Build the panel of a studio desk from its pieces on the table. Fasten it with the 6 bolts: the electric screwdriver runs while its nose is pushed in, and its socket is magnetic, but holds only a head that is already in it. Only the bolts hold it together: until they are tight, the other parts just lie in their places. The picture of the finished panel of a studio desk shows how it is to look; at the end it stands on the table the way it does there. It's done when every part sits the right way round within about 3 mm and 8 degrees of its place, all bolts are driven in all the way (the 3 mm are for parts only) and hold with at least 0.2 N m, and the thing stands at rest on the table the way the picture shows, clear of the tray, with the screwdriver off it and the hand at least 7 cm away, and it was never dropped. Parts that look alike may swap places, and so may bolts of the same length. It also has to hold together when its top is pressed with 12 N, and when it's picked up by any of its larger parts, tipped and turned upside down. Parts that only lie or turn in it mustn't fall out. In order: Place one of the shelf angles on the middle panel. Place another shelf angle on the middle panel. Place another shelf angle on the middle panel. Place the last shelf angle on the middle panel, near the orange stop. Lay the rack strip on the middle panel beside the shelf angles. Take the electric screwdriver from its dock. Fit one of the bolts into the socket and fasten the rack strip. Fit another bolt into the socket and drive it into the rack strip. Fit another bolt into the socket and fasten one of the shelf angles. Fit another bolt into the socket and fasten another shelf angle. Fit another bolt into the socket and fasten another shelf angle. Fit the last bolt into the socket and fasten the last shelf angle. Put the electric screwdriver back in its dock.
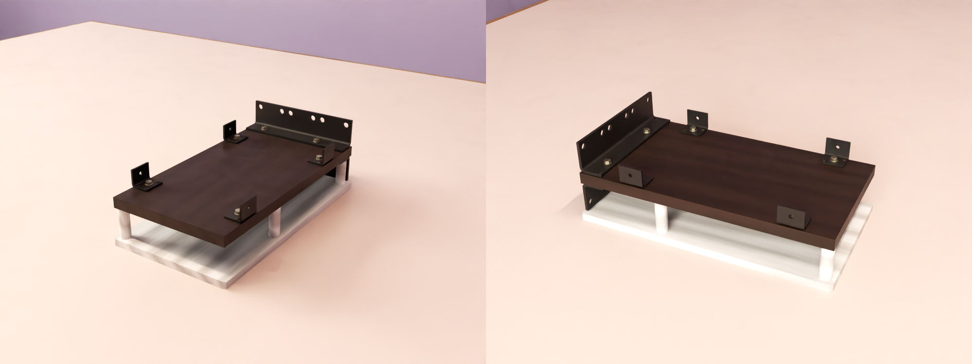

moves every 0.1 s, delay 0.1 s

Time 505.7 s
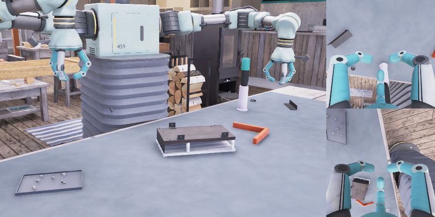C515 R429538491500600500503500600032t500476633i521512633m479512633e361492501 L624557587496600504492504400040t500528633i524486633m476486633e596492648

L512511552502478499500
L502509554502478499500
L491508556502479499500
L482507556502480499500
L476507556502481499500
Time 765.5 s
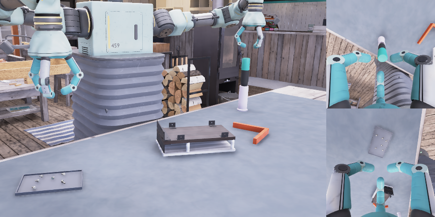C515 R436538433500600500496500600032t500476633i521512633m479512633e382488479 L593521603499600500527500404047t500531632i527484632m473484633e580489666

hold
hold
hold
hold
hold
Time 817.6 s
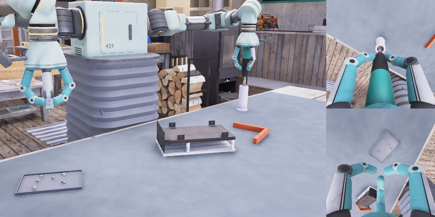C515 R435543428500600500463500593015t500483630i513507628m487508629e380489472 L591541603501600499529499404027t500520646i519488647m481488647e570496670

R493513499500478500500t500497503 L498454498
R494513499500478500500t500498502i503502503m497502503 L496456494
R493513499500478500500m499500501 L491466482e509477478
R494512499500478500500t500502500 L485478466
R494512499500478500500t500502499i498499499m502499499 L480489453501500500500
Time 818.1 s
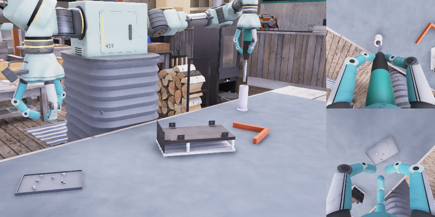C515 R433550428500600501434500575022t500481632i516510632m484509632e378491472 L590523599501600499529499404027t500520646i519488647m481488647e572490665

R494513498500478500500t500504498i496497498m505497497 L478496447
R493514498500478499500t500505497i493496496m507496495 L477498446
R493513499500478499500t500506497i493496495m508496495 L477499447
R493513500500478499500t500504499i496498498m504498498 L477498448
R494513500499478500500t500503499i497498499m503498499 L478498448e506487449
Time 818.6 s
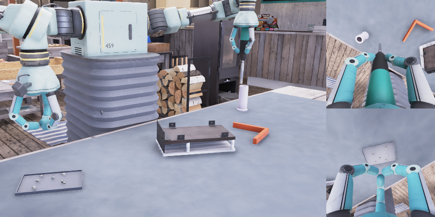C515 R431556426500600501412500548007t500487629i510506628m491505628e377493472 L580522575501600501529500404027t500520646i519488647m481488647e578480646

R494514499499478500500t500501501i499499501m501499501 L478498449
R494516499500478500500t500497503i504502505m495502505 L479499449
R494516499500478500500m495503505 L479498449
R494517500500478500500t500498502i503502503m497502503 L478498449
R493519500500478500500t500500501m499501501 L478497450
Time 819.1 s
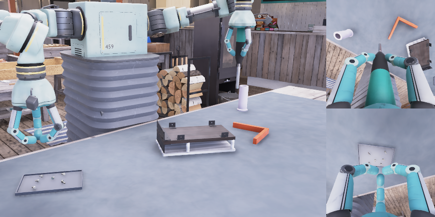C515 R428563426500600501401500515011t500486632i512507632m488507632e376496473 L571522552501600501530500404027t500520646i519488647m481488647e580476623

R492522499500479500500 L478498451500500501500
R491525498500482500500 L479498450
R492527498500487500500 L479500449
R493528499500492500500 L480499451
R493527499 L482500455
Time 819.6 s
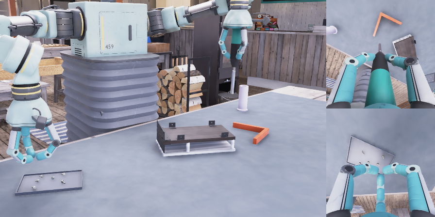C515 R425575425500600501401500487011t500487633i512507632m488507632e375501473 L562522528500600501530501404027t500520646i519488647m481488647e576473599

R494524499 L486499464
R496520500 L490498474
R498513502 L494498486
hold
hold
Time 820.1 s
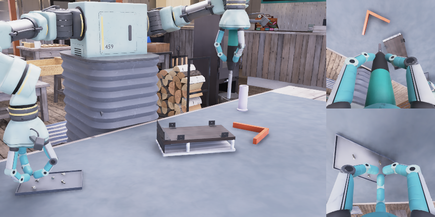C515 R423585424500600501401500485011t500487633i512507632m488507632e376506473 L556523514500600501530501404027t500520646i519488647m481488647e570473583

hold
R500498501
hold
hold
hold
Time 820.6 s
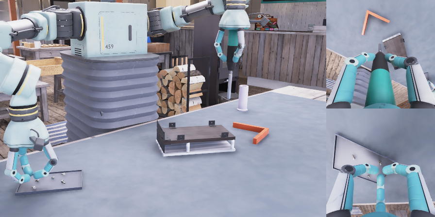C515 R423585424500600501401500485011t500487633i512507632m488507632e375506473 L556523514500600501530501404027t500520646i519488647m481488647e570473583

hold
hold
hold
hold
hold
hold
hold
hold
hold
hold
Lm536514476
hold
hold
hold
hold
hold
hold
hold
hold
hold
hold
hold
hold
hold
hold
hold
hold
hold
hold
hold
hold
hold
hold
hold
Li465515476
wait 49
Lt500480489
hold
hold
hold
hold
hold
hold
hold
R500499501
R500503501499499500500
R500507501499497499500
R500510501500496499500
R500511501500497500500
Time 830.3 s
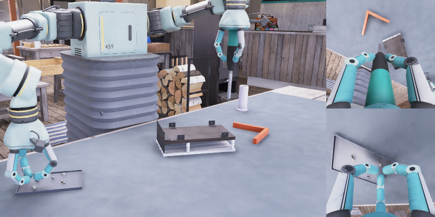C515 R423586424500600500401500484011t500487633i512507632m488507632e376507473 L556523514500600501530501404027t500520645i519488647m481487647e570473583

R500510501500498500500
R500507501
hold
hold
Rt500501500
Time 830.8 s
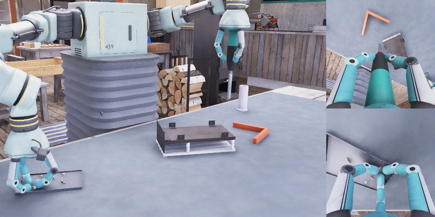C515 R423591423501600501402501481011t500487633i512507632m488507632e377509473 L556523514500600501530501404027t500520645i519488647m481487647e570473583

R499499502t500505500i496498500m504498500
hold
Rt500505500i496498500m504498500
Rt500504500i496498500m504498500
Rt500504500i496498500m504498500
